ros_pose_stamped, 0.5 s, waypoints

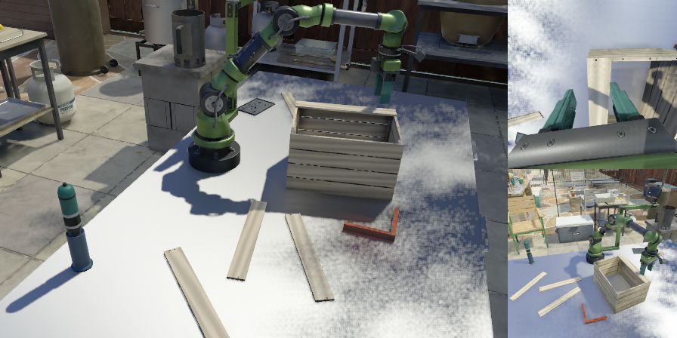R 479 194 234, 0 0 -100, 36 -93 0, 56. Camera 542 -1176 745, -28 81 -51, 94 34 3
pose: {position: {x: 0.4786, y: 0.1937, z: 0.2344}, orientation: {x: -0.983, y: -0.182, z: -0.001, w: 0.002}}
gripper: {position: 0.0565}

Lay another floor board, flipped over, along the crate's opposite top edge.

pose: {position: {x: 0.4505, y: 0.2399, z: 0.2358}, orientation: {x: -0.883, y: -0.470, z: -0.001, w: 0.001}}
gripper: {position: 0.0645}
